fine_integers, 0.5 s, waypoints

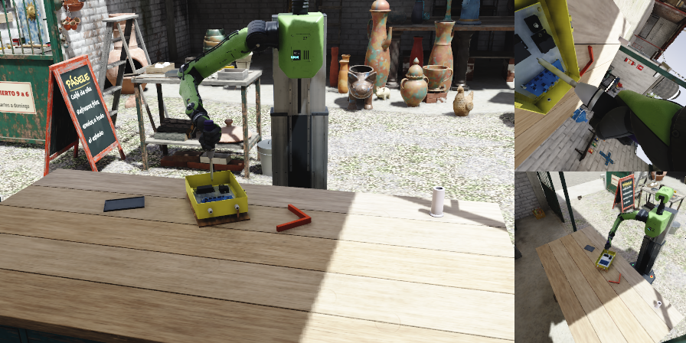R 491 -358 1003, 96 -24 -14, 22 96 -17, 0, tips 36 65 102, 19 35 72, 6 34 71, -9 30 67. Base. Camera 2258 -76 1590, -93 -5 -37, -4 100 -3
49132,-35806,100287,668,17182,-3093,0,3612,6541,10158,1941,3545,7163,563,3437,7078,-878,3026,6665,0,0,0

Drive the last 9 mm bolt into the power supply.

48531,-36144,98650,1175,17461,-3548,0,3340,7140,9796,2157,4223,5325,463,4237,5578,-919,4015,5159,-1,0,0
